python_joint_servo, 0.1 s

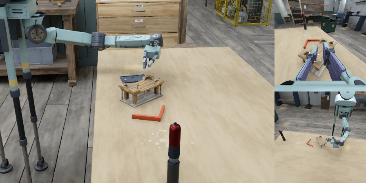R joints -21 74 65 48 43 88 83, 839 -235 151, -29 -93 -24, -95 30 0, 16. Torso joints 612. Base. Camera 704 -1945 760, 4 91 -41, 100 -5 0
arm.servo_j([-0.364, 1.292, 1.133, 0.830, 0.748, 1.534, 1.440])
arm.gripper.move(0.016)
torso.move(0.612)
base.move(0.000, 0.000, 0.000)

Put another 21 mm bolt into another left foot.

arm.servo_j([-0.465, 1.304, 1.170, 1.009, 0.799, 1.426, 1.308])
arm.gripper.move(0.010)
